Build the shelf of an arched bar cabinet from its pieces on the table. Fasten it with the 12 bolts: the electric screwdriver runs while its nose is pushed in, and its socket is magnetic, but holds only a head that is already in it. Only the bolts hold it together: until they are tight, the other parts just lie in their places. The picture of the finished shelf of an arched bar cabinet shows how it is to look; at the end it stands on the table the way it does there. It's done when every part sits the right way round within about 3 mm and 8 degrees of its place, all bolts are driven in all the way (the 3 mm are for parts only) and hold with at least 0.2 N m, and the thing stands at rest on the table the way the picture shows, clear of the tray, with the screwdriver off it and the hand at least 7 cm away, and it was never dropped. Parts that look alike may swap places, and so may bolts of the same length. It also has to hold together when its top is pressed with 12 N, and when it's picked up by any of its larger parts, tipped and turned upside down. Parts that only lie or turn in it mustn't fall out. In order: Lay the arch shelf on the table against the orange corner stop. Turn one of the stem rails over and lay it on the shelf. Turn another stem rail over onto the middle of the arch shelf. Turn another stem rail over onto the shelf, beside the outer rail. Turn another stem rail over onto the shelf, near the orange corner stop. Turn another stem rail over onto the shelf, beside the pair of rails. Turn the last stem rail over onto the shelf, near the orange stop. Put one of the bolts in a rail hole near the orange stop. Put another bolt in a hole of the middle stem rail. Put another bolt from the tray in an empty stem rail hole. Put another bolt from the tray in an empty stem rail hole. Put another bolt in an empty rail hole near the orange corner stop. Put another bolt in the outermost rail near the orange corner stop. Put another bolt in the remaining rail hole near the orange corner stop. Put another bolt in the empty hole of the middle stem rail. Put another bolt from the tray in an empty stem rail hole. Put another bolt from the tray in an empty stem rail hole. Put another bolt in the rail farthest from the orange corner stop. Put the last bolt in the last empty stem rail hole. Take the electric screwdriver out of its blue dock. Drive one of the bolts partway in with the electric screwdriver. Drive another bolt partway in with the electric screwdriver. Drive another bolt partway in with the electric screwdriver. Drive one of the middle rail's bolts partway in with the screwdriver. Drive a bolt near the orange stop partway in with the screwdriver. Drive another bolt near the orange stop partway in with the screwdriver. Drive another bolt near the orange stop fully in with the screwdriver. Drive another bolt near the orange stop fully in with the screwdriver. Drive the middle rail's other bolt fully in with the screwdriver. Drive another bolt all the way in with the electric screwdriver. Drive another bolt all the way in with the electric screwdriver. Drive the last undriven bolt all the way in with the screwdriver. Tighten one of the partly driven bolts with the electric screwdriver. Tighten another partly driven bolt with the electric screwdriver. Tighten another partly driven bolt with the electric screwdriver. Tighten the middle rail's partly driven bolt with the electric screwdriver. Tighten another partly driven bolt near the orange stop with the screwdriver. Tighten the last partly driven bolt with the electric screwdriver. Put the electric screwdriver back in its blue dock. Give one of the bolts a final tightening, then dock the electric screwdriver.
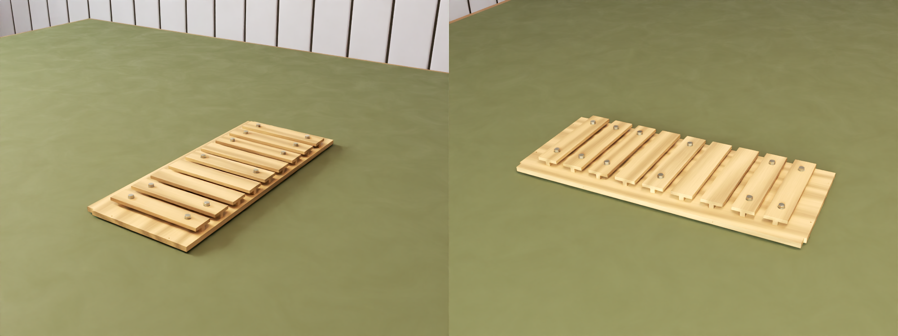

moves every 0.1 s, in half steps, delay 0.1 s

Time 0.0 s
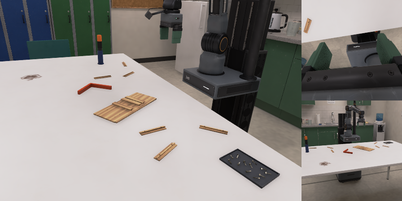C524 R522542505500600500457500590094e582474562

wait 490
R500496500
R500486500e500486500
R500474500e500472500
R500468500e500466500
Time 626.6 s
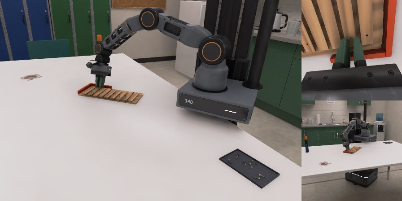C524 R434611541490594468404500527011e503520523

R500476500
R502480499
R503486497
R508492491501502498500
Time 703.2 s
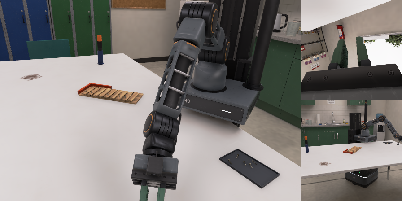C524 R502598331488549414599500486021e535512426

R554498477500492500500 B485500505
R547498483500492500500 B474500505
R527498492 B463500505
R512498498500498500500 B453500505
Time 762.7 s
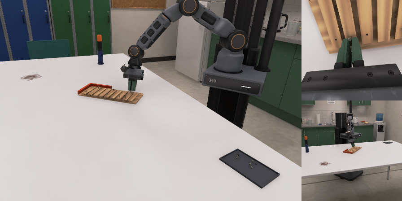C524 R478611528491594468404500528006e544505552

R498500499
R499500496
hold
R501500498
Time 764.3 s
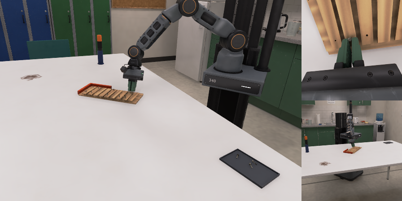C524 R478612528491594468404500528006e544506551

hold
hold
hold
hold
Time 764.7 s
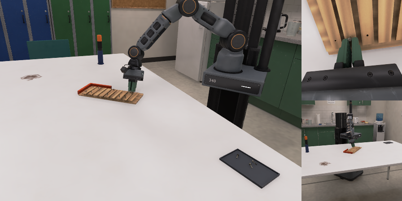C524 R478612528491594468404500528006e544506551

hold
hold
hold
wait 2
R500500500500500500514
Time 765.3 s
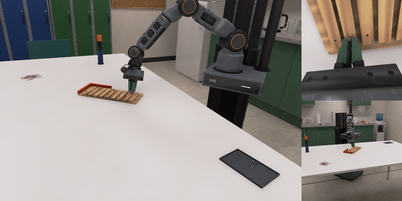C524 R478612528491594468404500528006e544506551

R500500500500500500504
hold
hold
hold
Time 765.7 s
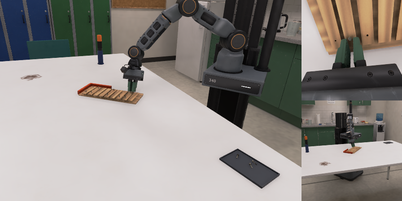C524 R478612528491594468404500528016e544506551

hold
hold
hold
R500498500
R500492500
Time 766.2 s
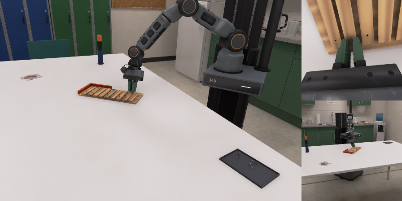C524 R478612528491594468404500528010e544506551

R500484500
R500478500
R500476500
R500480500
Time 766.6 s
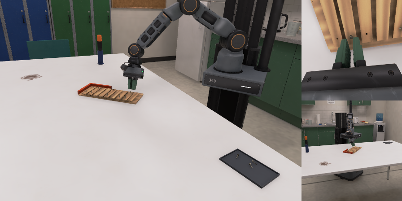C524 R478608528491594468404500528010e545503552

R503490495499502498500
R510496486498506494500
R523496472499512490500
R538492455499520482500
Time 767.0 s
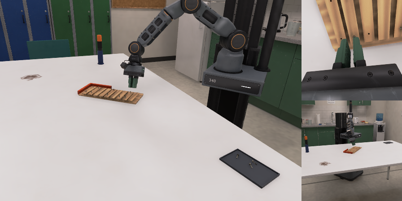C524 R481606525493594468406504533010e547502550

R554492437497528476511
R563490426496534472500
R568488421496538468500
R569490418496538468500
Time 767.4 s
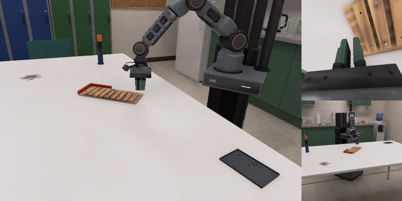C524 R494604510504594466419523554010e551498543

R567490419496538468500
R566492417496538468500
R568494414496538468500
R568496414494538468500
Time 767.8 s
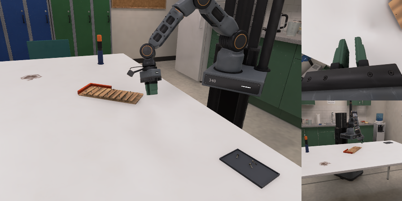C524 R509602491516591461446541573021e555496535

R565496417494538468500
R562496416494538468500
R561496414494538468500
R561496414496538466500
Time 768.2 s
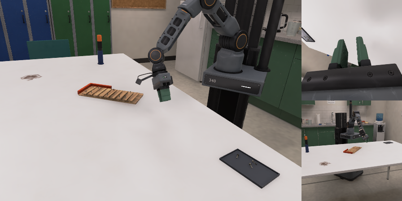C524 R523601473524584452480553583021e559496527

R561496414496538466500
R560498415494538468500
R560498417495538470500
R560496417494538468500
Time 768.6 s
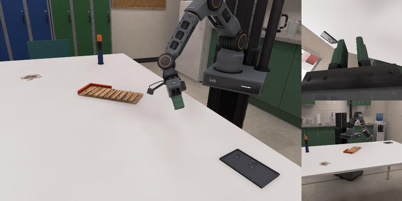C524 R537601454529576442518555581021e564498519

R558496417494538468500
R556496416494538468500
R556498416494538468500
R556500416496538468500
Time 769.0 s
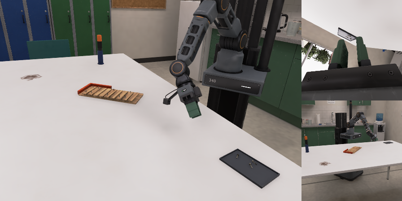C524 R549600436529567431552549570021e570500511

R556500416496538468500
R556500416495540470500
R554504416495540470500
R554506418495538470500
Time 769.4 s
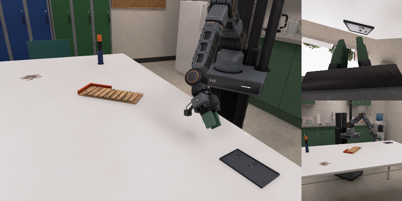C524 R562600418522559422580534549021e577504502

R554510418494538468500
R554512418494538468500
R552514423497538470500
R547514429498536471500
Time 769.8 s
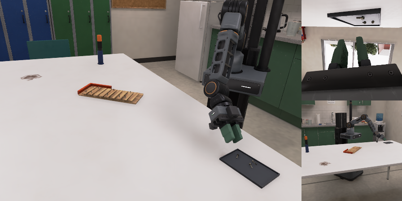C524 R574602400513552416596513523021e587511494

R540514440497530478500
R530516455497522484500
R517518474497514490500
R505520488
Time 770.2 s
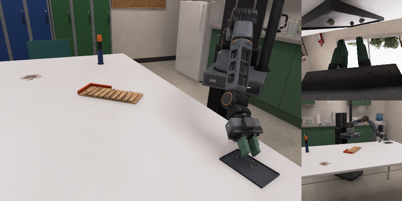C524 R581606390505550413600500506021e593518489

R501516496
R499506498500500500500
hold
hold
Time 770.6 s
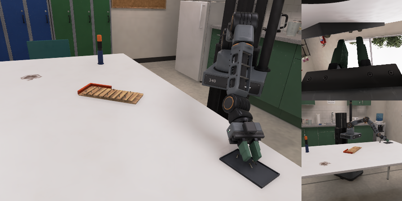C524 R581608390505549413600500506021e593520488

hold
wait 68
R500500500500502500492
R500502500
R502504499500504500500
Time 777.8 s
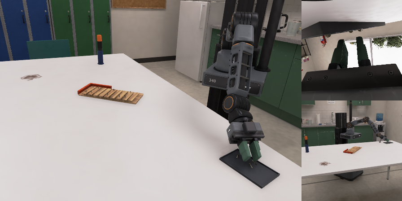C524 R581608390504549413600500505021e593520488

R502506501500508500500
R504508501500510500500
R504508499
R502508499500504500500
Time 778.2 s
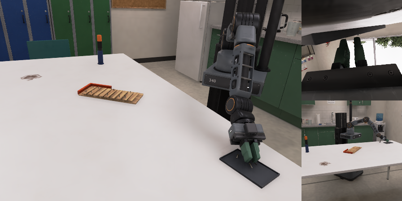C524 R582610390500550413600500499013e594521487

R500506500
R500508500500500500500
R500506500
R500504500
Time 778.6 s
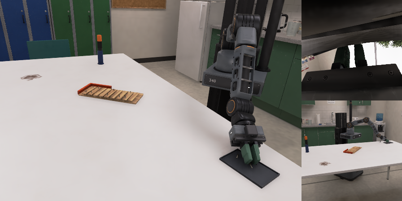C524 R582611390499550413600500499013e595522487

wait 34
R500500500500500500487
hold
hold
hold
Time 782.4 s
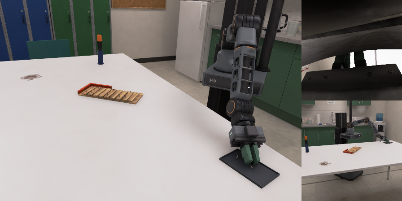C524 R582611390499549413600500499007e595522487

hold
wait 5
R498496501
R500488500
R500480500
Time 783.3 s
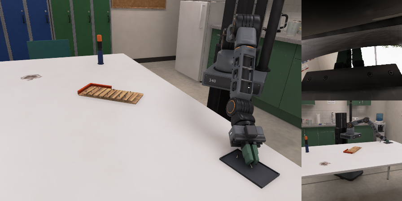C524 R582610390499549413600500499006e595521487

R500478500
R497478503500498500500
R493486511501496504500
R484490522500490508500
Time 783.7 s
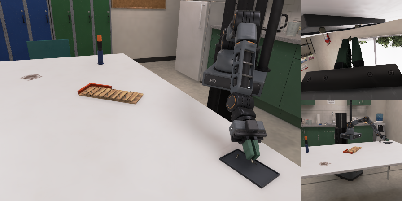C524 R581606391499550413600501500006e594518489

R470488539500482515500
R456486555504474520500
R449482566504468526500
R443480572504466528500
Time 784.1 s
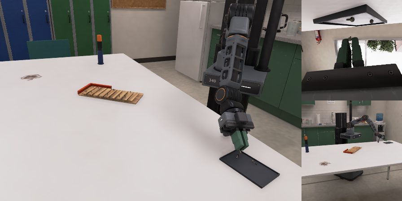C524 R572603402507552415597516518006e587511494

R442482576505464530500
R440484577505464530500
R439488575505464530500
R439492575505464530500
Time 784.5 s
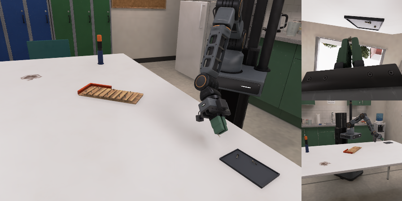C524 R560599418517557420583535543006e577503503

R440496577505462530500
R440498577505462530500
R439500580505464530500
R439502580505464530500
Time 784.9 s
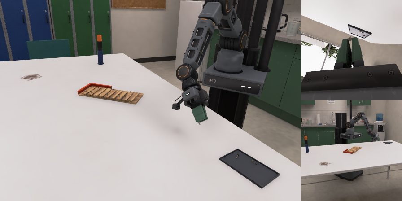C524 R547599435524564427559550564006e569500511

R438502578505464530500
R438504578506464532500
R438504578506464532500
R436504578505464530500
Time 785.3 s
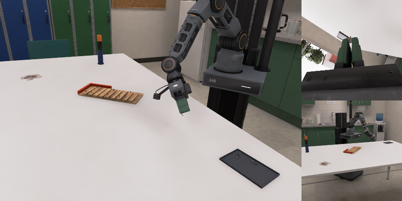C524 R534599452527573437527558577006e563499519

R436502578505464530500
R437502580506462532500
R436502578506464532500
R436504578505464530500
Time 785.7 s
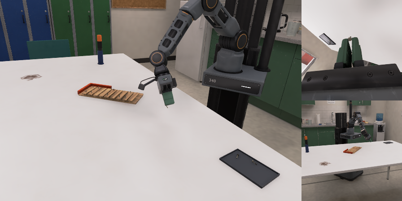C524 R520600470525581446491557582006e557498527

R436504578505464530500
R436502578506464532500
R439502580506464532500
R439502580505464530500
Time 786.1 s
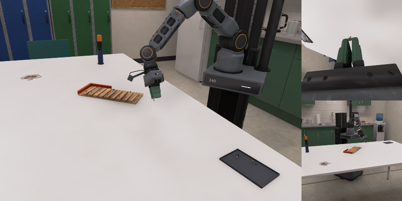C524 R506601487519588456457548577006e553499534

R436504578505464530500
R436504578506464532500
R436504578506464532500
R434504579505464530500
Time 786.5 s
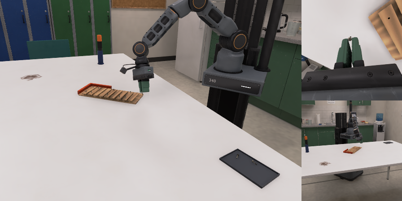C524 R493601504509592463429532562006e550500542

R434502579505464530500
R436500576505464530500
R439500573505466530500
R445502567504470528500
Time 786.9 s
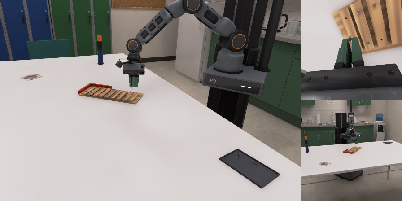C524 R479602521498594467410513541006e546503549

R456502553503476522500
R467504537503482516500
R481510520502490508500
R492512509
